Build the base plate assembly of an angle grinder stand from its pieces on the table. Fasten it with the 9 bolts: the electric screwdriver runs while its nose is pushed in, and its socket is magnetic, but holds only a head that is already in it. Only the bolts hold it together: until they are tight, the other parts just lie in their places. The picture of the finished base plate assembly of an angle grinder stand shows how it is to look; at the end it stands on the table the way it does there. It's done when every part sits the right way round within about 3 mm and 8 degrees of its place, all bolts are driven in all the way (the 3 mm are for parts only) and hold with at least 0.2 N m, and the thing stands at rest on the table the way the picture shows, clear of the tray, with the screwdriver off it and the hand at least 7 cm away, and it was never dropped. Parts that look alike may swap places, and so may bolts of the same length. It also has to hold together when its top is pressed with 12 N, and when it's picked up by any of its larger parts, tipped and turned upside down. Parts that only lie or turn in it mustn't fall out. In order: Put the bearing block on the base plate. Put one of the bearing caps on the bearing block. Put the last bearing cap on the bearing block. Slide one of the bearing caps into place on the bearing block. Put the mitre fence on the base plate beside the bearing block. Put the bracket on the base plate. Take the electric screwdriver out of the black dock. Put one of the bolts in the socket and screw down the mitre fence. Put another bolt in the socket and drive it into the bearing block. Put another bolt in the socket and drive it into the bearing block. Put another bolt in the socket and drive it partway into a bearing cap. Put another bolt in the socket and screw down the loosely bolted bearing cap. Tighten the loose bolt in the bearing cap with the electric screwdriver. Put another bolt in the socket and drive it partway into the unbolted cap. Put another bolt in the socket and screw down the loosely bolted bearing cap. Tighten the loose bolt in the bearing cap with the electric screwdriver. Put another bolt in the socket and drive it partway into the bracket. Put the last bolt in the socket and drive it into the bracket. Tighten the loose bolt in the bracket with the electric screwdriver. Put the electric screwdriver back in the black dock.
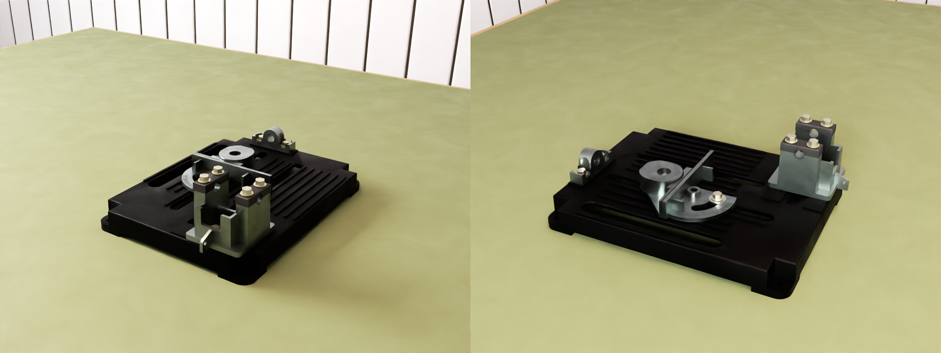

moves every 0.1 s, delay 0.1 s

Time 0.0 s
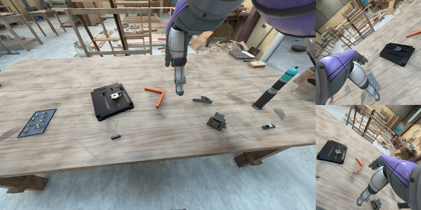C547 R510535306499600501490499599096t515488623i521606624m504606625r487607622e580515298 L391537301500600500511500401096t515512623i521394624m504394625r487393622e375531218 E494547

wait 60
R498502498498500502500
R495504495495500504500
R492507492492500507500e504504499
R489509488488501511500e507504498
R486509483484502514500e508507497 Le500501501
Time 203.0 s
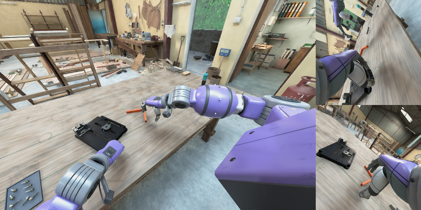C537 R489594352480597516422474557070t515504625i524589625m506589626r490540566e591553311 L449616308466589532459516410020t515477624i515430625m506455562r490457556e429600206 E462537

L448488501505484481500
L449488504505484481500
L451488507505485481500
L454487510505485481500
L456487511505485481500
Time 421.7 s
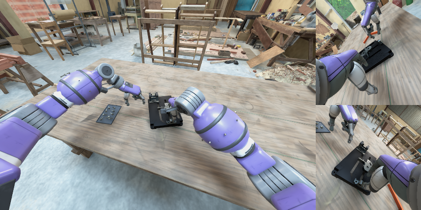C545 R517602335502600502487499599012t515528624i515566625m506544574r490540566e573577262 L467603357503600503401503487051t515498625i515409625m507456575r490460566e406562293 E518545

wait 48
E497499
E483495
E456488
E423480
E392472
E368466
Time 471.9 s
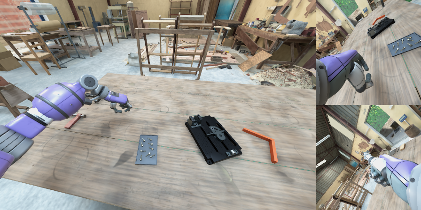C542 R676528310475501597597500525000t566595580i522535564m505532562r488531559e617560209 L454604352502600502403502474003t518466606i518440608m506456574r490460566e400562282 E510542

R467494524500491500500 L529504474493491502500
R458493527500490500500i500503496m500504494r500502496 L535507468492489501500
R453491526500490500500 L538510465493487499500
R450491523500490500500 L538515463494485498500
R448491519500491500500m501504495 L535519464495484496500
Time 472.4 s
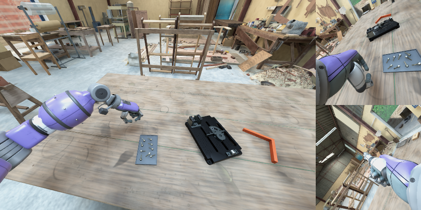C542 R656525323459499591591499541000t566595580i522534564m504532562r488531559e618559212 L471608336501599490410497456003t518466606i518440608m506456574r490460566e399565279 E510542

R447490516500491500500 L531522467495484495500
R448490514500491500500e502495502 L526522473496486494500
R448491513499491500500 L520521480497489495500
R447491513499491500500 L511520489498493497500
R446491513500491499500 L504516496
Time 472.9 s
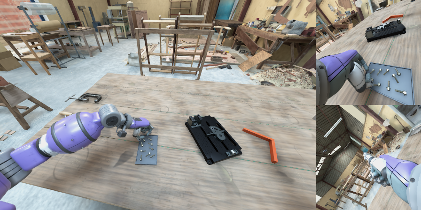C542 R627520331445499584584500555000t566595580i522534564m505532562r488531559e619557213 L485619322512598484423499436003t518466606i518440608m506456574r490460566e399573272 E510542

R446491511500492499500 L500509499500499499500
R447491508500492500500
R447491506500492500500
R448492506500492500500
R448491506500492500500
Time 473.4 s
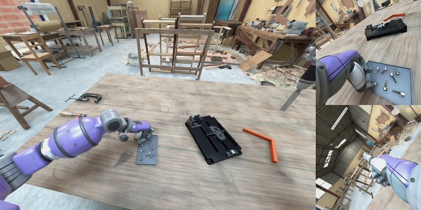C542 R598516336434498575575499566000t566595580i522534564m505532562r488531559e617560222 L485622321514598484424500435003t518466606i518440608m506456574r490460566e400576270 E510542

R449491505500493499500
R448491503500493499500
R446492502500492500500
R445493501499492500500
R445493500499493500500
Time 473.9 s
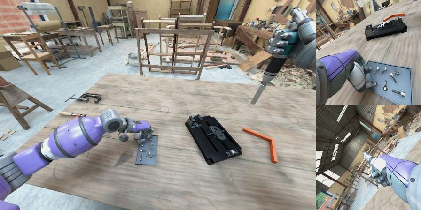C542 R569511338424497565565499576000t566595580i522534564m505532562r488531558e612565237 L485622321513598484424500435003t518466606i518440608m506456574r490460566e400576270 E510542

R447492499500493499500e484503530 L500500500
R448492499501492499500
R448493498500492500500
R446494496500492500500e479501530
R445493493500492499500
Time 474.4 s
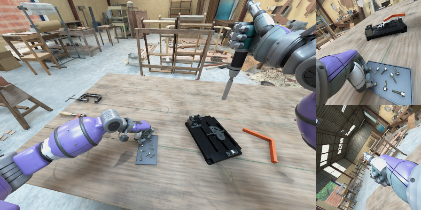C542 R540508338416496554554499584000t566595580i522534564m505532562r488531558e602567254 L486622321513598484424500435003t518466606i518440608m506456574r490460566e400576270 E510542

R445493491500492499500
R445493490500492499500
R447494490500492500500e472497527
R448494489500492500500
R448493486500491500500
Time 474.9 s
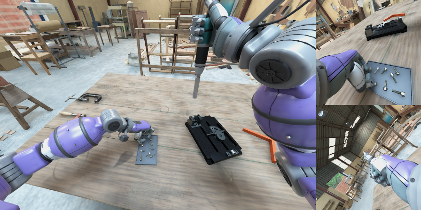C542 R511504333409495541541499591000t565595580i522534564m505532562r488531558e587567269 L486622321513598484424500435003t518466606i518440608m506456574r490460566e400575270 E510542

R449494484500491499500e471494519
R450496482500491499500
R453497480500491500500e476493515
R458499481500491500500e486488513
R469499485500493499500e493487510
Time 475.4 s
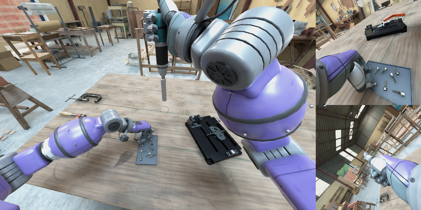C542 R483502323403495525526498597000t565595580i522534564m505532562r488531558e571564280 L486622321514598484424500435003t518466606i518440608m506456574r490460566e400576270 E510542

R479499489500495499500e497489506
R490500495
hold
hold
R501499500
hold
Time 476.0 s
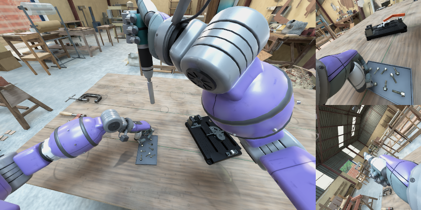C542 R476502319402495520520498598000t565595580i522534564m505532562r488531558e569561283 L486622321514598484424500435003t518466606i518440608m506456574r490460566e400576270 E510542

hold
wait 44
L502500498
L507501494
L510503491500501500500
L510504492
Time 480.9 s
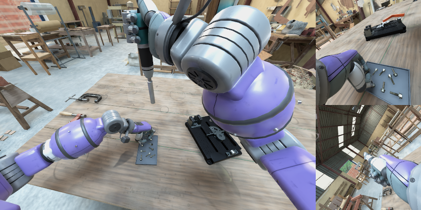C542 R476502319402495520520498598000t565595580i522534564m505532562r488531558e569561283 L488623320514598484424500435003t518466606i518440608m506456574r490460566e401576270 E510542

L508505494
L504507496
L501507499
L500505500
hold
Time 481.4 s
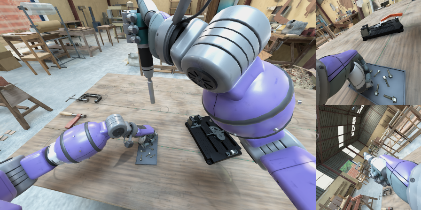C542 R476502319402495520520498598000t565595580i522534564m505532562r488531558e569561283 L490626318514598484424500435003t518466606i518440608m506456574r490460566e402579269 E510542

hold
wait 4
L500501500501501501500
hold
L500501500500500500500
L500501500
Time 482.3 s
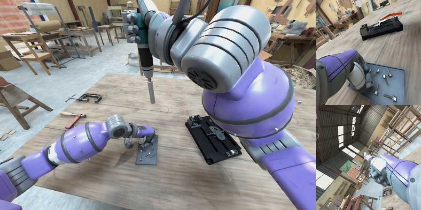C542 R476502319402495520520498598000t565595580i522534564m505532562r488531558e569561283 L490626318512598485423500436003t518466606i518440608m506456574r490460566e403579269 E510542

L500502500
L500502500
L500502500
L500502500
hold
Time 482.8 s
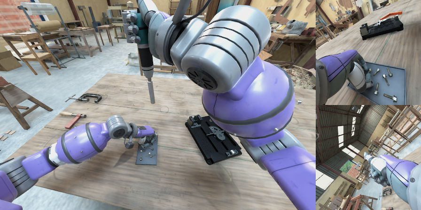C542 R476502319402495520520498598000t565595580i522534564m505532562r488531558e569561283 L490627318513598485423500436003t518466606i518440608m506456574r490460566e403579269 E510542

L500501500
L500502500
L500500500
Li500499500
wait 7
Lt500497499i500503499m500500499r500500499
Lt500495498i501505498m500500497r500500497
Lt500494497i501506497
Li501504498m500500497r500500497
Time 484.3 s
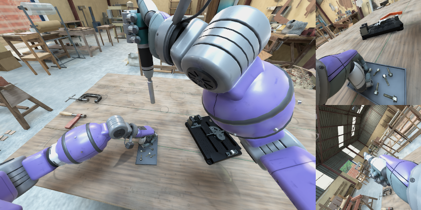C542 R476502319402495520520498598000t565595580i522534564m505532562r488531558e569561283 L490628318513598485423500436000t518464605i518442607m506456573r490460565e403579269 E510542

Lt500497499m500500497r500500497
Li500502500m500500497
Lt500498500m500500497r500500497
Lt500497500i500503499m500500497
Li501504498m500500497r500499497
